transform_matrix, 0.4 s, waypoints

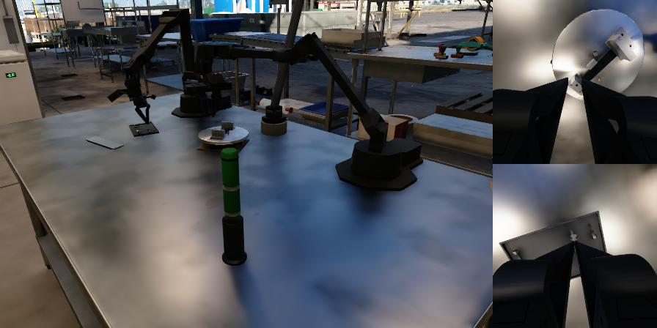R 353 -359 42, -7 15 -99, 49 87 9, 3. L 270 -25 120, 0 1 -100, -95 31 1, 17. Camera 915 945 438, -58 -71 -40, -77 64 -3
right matrix: -0.869 0.489 -0.075 0.353 0.475 0.867 0.149 -0.359 0.137 0.094 -0.986 0.042; gripper: 0.003
left matrix: -0.307 -0.952 -0.005 0.270 -0.952 0.307 0.012 -0.025 -0.010 0.008 -1.000 0.120; gripper: 0.017

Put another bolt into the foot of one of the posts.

right matrix: -0.735 0.651 -0.189 0.372 0.555 0.738 0.384 -0.267 0.390 0.177 -0.904 0.053; gripper: 0.000
left matrix: -0.460 -0.888 -0.001 0.344 -0.888 0.460 0.003 0.019 -0.002 0.003 -1.000 0.174
